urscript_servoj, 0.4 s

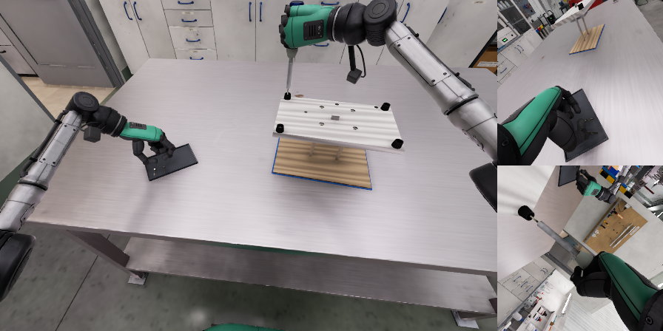R joints 81 20 -51 60 104 -39 -139, 771 -15 313, 94 32 -11, -34 93 -17, 0, tips 35 64 103, 20 39 66, 5 37 67, -9 33 61, -22 32 59. L joints 42 40 -12 71 79 -88 -55, 547 320 31, -14 -12 -98, -53 85 -3, 4, tips 18 -33 107, 18 -61 108, 6 -43 74, -10 -41 66, -21 -39 60. Torso joints 205. Base. Head 7 39. Camera 159 10 490, 65 9 -75, 11 -99 -2
servoj([1.4165, 0.3550, -0.8879, 1.0452, 1.8139, -0.6837, -2.4253]) # right
rq_move(255) # right
set_thumb([0.035, 0.064, 0.103]) # right
set_index([0.020, 0.039, 0.066]) # right
set_middle([0.005, 0.037, 0.067]) # right
set_ring([-0.009, 0.033, 0.061]) # right
set_little([-0.022, 0.032, 0.059]) # right
servoj([0.7383, 0.6899, -0.2099, 1.2366, 1.3711, -1.5422, -0.9618]) # left
rq_move(244) # left
set_thumb([0.018, -0.033, 0.107]) # left
set_index([0.018, -0.061, 0.108]) # left
set_middle([0.006, -0.043, 0.074]) # left
set_ring([-0.010, -0.041, 0.066]) # left
set_little([-0.021, -0.039, 0.060]) # left
set_torso([0.205])
set_base([0.000, 0.000, 0.0000])
set_head([0.1138, 0.6809])

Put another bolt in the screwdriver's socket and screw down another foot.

servoj([1.4045, 0.3542, -0.8838, 1.0431, 1.8149, -0.6837, -2.4349]) # right
set_thumb([0.034, 0.065, 0.103]) # right
set_index([0.021, 0.046, 0.056]) # right
set_middle([0.005, 0.045, 0.061]) # right
set_ring([-0.011, 0.043, 0.058]) # right
set_little([-0.022, 0.041, 0.047]) # right
servoj([0.7369, 0.6905, -0.2093, 1.2387, 1.3714, -1.5420, -0.9611]) # left
rq_move(245) # left
set_thumb([0.018, -0.033, 0.106]) # left
set_little([-0.021, -0.039, 0.059]) # left
set_base([0.000, 0.000, -0.0001])
